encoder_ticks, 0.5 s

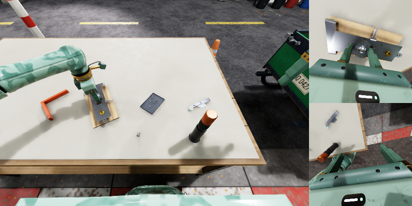R joints 99 79 -62 114 162 -149 99, 402 -405 299, 0 0 -100, 0 -100 0, 110. L joints 85 46 -86 86 109 -98 8, 553 280 59, 0 0 -100, -89 -46 0, 46. Torso joints 261. Base. Camera 171 -1 525, 58 -1 -81, -1 -100 0
3169,2942,1339,3348,3888,350,3173,110,3011,2570,1069,3030,3285,936,2136,46,261,0,0,2048

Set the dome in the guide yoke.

3169,2942,1339,3348,3888,350,3174,110,2998,2573,1070,3035,3264,954,2132,36,261,0,0,2048
